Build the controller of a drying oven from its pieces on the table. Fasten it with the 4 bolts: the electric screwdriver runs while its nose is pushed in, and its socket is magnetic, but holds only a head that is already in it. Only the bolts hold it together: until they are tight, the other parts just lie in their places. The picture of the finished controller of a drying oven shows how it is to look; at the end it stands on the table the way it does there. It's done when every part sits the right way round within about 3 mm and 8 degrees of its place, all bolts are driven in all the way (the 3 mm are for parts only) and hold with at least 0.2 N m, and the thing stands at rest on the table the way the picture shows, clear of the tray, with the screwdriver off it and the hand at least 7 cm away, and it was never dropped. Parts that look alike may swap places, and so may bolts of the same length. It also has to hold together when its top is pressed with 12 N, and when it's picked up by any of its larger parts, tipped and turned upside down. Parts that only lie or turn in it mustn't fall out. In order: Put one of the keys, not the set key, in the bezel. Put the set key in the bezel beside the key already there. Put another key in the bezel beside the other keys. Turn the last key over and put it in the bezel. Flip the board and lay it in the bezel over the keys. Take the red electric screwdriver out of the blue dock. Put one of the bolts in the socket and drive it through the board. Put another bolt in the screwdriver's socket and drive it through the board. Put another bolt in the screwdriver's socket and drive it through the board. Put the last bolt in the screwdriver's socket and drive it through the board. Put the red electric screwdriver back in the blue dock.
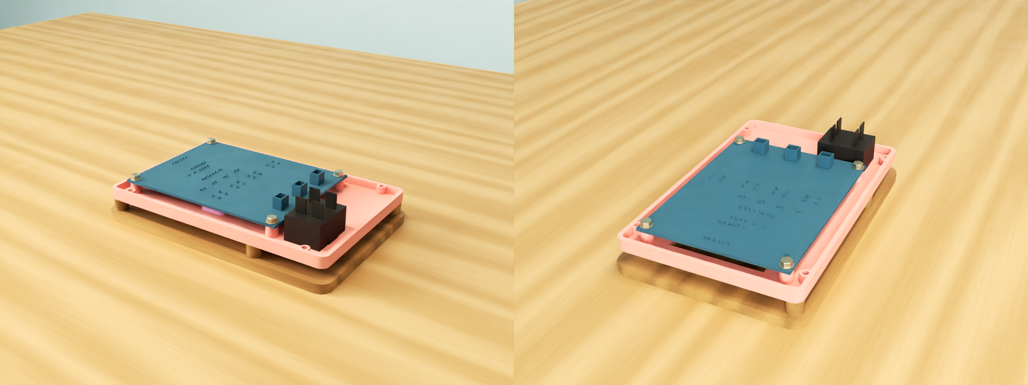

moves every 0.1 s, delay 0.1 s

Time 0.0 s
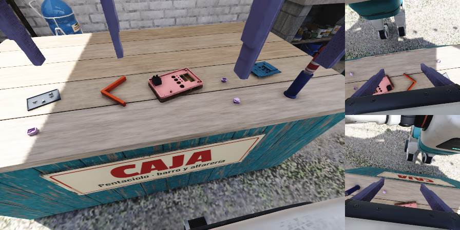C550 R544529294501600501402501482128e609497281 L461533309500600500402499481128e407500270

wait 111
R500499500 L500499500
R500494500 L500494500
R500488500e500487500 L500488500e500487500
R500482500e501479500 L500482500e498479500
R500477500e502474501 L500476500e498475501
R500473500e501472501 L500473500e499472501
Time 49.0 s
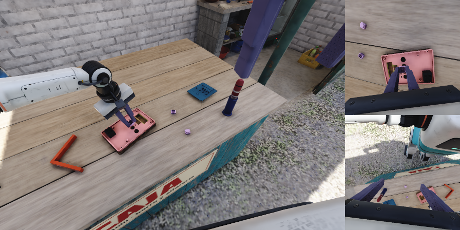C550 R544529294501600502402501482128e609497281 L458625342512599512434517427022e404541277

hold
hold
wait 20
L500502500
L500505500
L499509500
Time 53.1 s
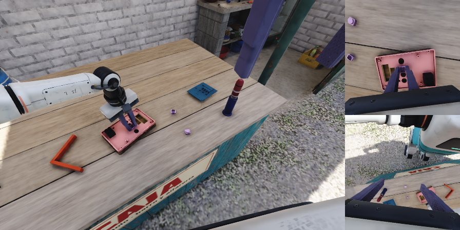C550 R544529294501600501402501482128e609497281 L458632342505600505433507426022e411544280

L500501500497500502500
L500501501498500502500
L500501501499500502500
L500501501499500501500
hold
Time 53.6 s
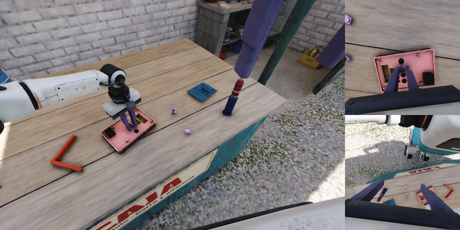C550 R544529294501600501402501482128e609497281 L458632342500600500433500426022e416545283

hold
hold
hold
L500501501500500500515
L500501501500500500512
hold
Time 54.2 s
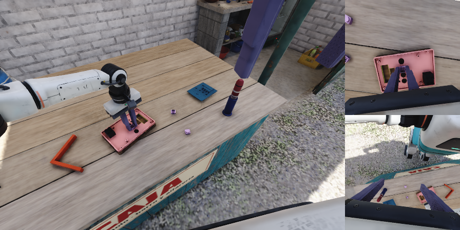C550 R544529294501600501402501482128e609497281 L458632342500600499433499426022e417545283

hold
hold
hold
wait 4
L500499500
L500494499
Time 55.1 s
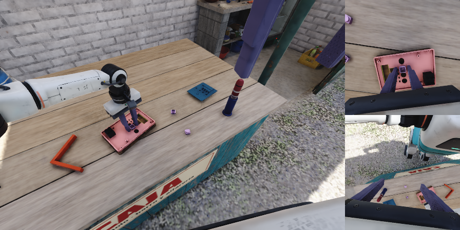C550 R544529294501600501402501482128e609497281 L458633342500600499433499426034e417545283

L500488499
L500480499
L501475499
L500478500
L500485501
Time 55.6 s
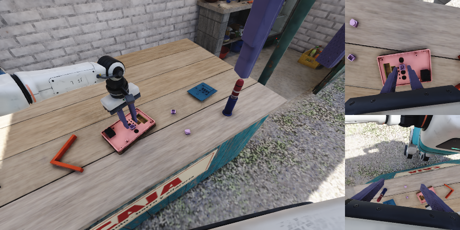C550 R544529294501600501402501482128e609497281 L458625342500600499433499426034e415541283

L500493501
hold
hold
hold
hold
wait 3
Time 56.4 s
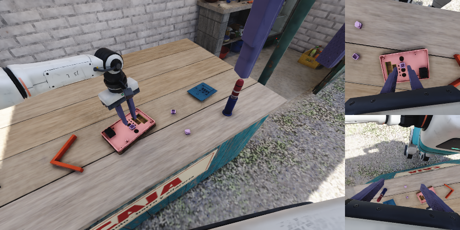C550 R544529294501600501402501482128e609497281 L458621342500600499433499426034e415539283

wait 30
L498499498500499500500
L495497495500497500506
L489496489500495500500
L484495483500493500500
L478495478500490500500
L473496472500487500500
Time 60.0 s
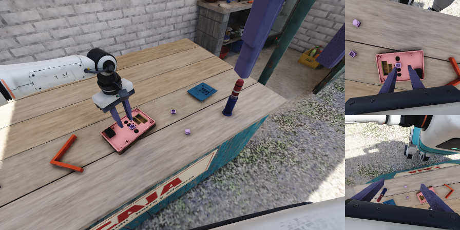C550 R544529294501600501402501482128e609497281 L454619338500600500439500421040e408537280

L468498466500485500500
L465499462499484500500e461492469
L464498461499483500500
L464498461499483500500
L464499462499483500500
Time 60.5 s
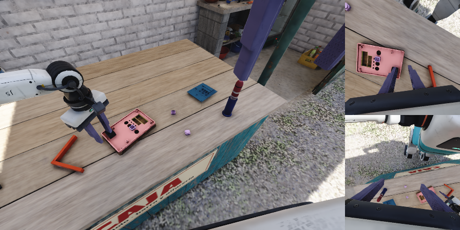C550 R544530294501600501402501482128e609497281 L436619320500600501463501407040e387534264

L464499464499483500500
L465499464499483500500
L465500463499483500500
L465501463499483500500
L466503463499483500500
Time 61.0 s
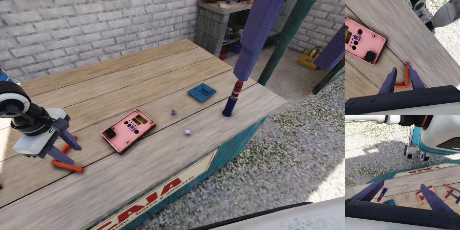C550 R544530294501600501402501482128e609497281 L416618300500600500495500400040e371534241

L466504463499483500500
L465504463499483500500
L465503462499484500500
L466501461499484500500e499507447
L467502460499483500500
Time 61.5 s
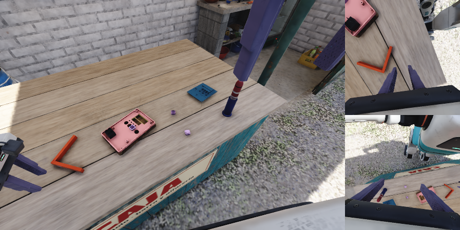C550 R544530294501600501402501482128e609497281 L397620280500600500527500404040e365536213

L467503461499483500500e507508449
L465504462500483501500
L463504463500483501500e513506455
Re501498500 L464505464499484500500
L467507467499485500500e513505469
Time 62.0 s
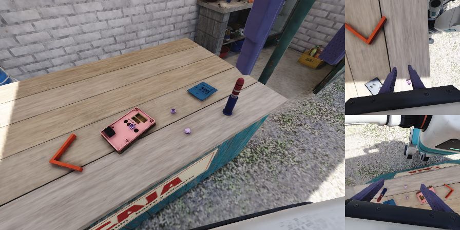C550 R544527294501600501402501482128e608496281 L377618259500600500557500417040e370537185

Re501498500 L472509472499487500500
L477507478500489500500e510506482
L483505484500492501500
L489505489499494501500
L493502495
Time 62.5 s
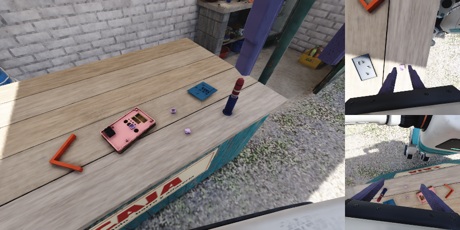C550 R544528294501600501402501482128e608496281 L363622245501600500574499432040e375539172

L497501498
hold
hold
hold
hold
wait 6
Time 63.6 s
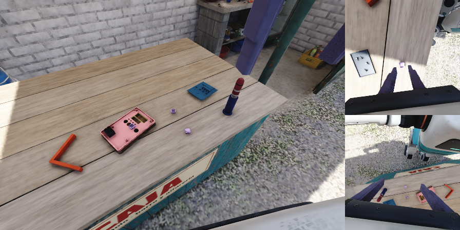C550 R544528294501600501402501482128e608496281 L361623244500600499575499434040e375538172

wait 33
L500501500
L500504500
L499509500
L498513501
L498516501501501500500
L499517502
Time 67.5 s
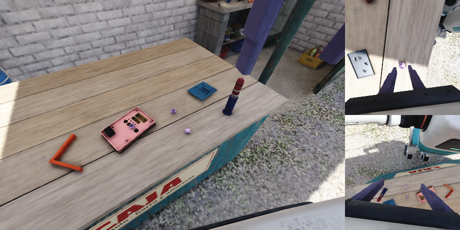C550 R544528294501600501402501482128e608496281 L361627244500600499575499434040e375538173

L500516502
L501513501500500500500
L501509500
L500505500
L500503500
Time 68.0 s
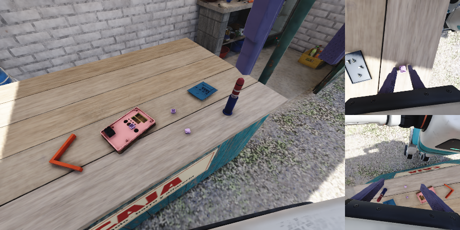C550 R544528294501600501402501482128e608496281 L361634245501600500575499434040e373538176

L500502499
hold
hold
L500500500500500500460
hold
hold
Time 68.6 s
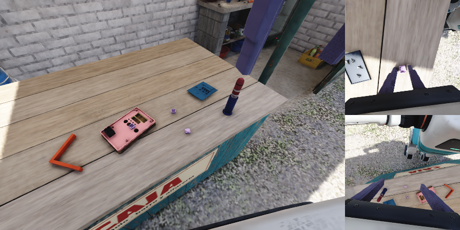C550 R544528294501600501402501482128e608496281 L361635244500600500575500434040e373538176

hold
hold
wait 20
L501498500
L501495501e502503498
L503489503500498500500
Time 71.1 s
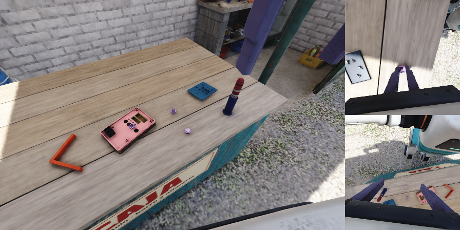C550 R544528294501600501402501482128e608496281 L361635244500600500575499434022e373538176

L507483506500496500500
L513479510500493499500
L517475516501491499500
L523473523501489499500
L527474528501486498500e492502517
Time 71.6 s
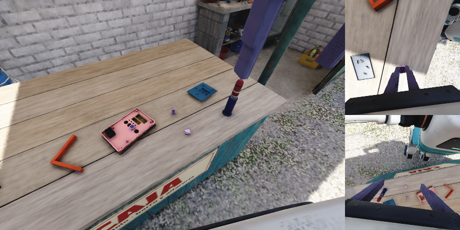C550 R544529294501600501402501482128e609497281 L367625250501600501582500443022e374540176

L531479531501485498500
L535483533501484498500
L537487535501484498500
L539490536501484498500
L539491536501483498500
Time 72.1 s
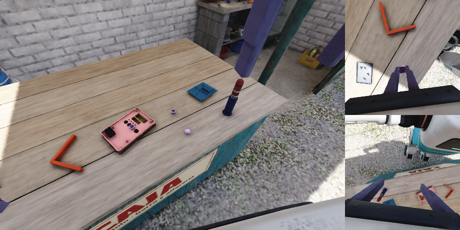C550 R544529294501600501402501482128e609497281 L385615268503600503595498469022e368538190

L538491535501483497500
L537494534501484497500
L537497535501484498500
L538498536501484498500e504490549
L540498536501483497500
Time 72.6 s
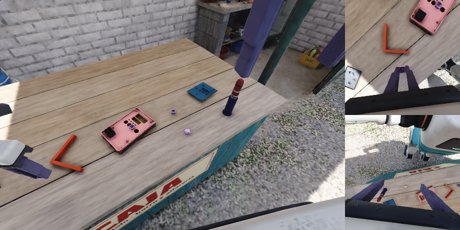C550 R544529294501600502402502482128e609497281 L406611287505600505600495500022e366534216

L539498537501483497500
L539501537501484497500
L538501538501484497500
L538502537501484497500
L539503536501484497500e524498543
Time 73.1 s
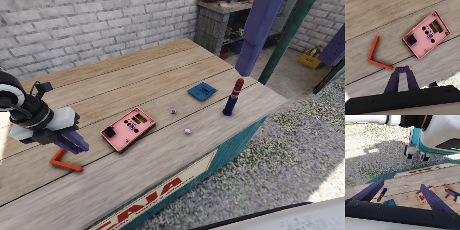C550 R544528294501600502402501482128e609496281 L428611307508599507595490531022e373530244

Re501500500 L539506536501484498500
L538510536501484497500e530504538
L536513536501484497500
L534511535501484497500
L533515531500485497500
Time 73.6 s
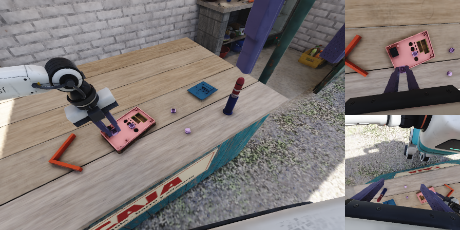C550 R544527294501600501402501482128e608496280 L449615326510599510580486558022e389530266

L527516526501488498500
L520516520501490498500
L512513513501493498500
L507509508501495499500
L503505504
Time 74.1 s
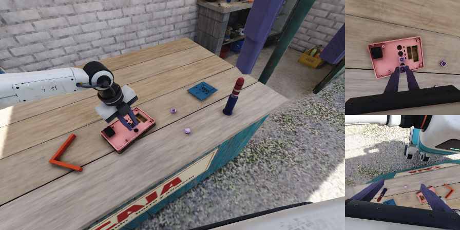C550 R544527294501600501402501482128e608496281 L460623337512599512567483572022e403537277

L501502501
hold
hold
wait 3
Re501497497
hold
